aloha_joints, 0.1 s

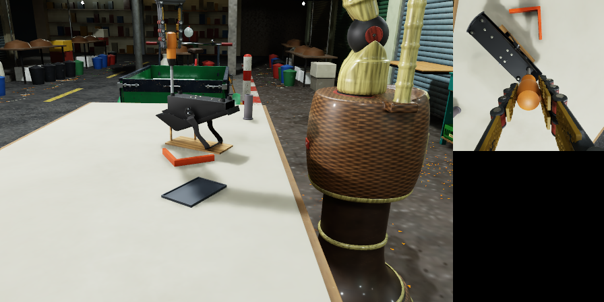R joints -1 21 15 77 0 67 67, 681 11 353, 1 0 -100, 91 41 0, 36. Torso joints 215. Base. Camera 457 1288 400, 3 -95 -31, -100 -3 1
[-0.014, 0.363, 0.256, 1.341, 0.004, 1.169, 1.161, 0.27, 0.215, 0.000, 0.000, 0.000]

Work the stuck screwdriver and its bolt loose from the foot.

[-0.015, 0.370, 0.250, 1.331, 0.001, 1.189, 1.164, 0.15, 0.215, 0.000, 0.000, 0.000]
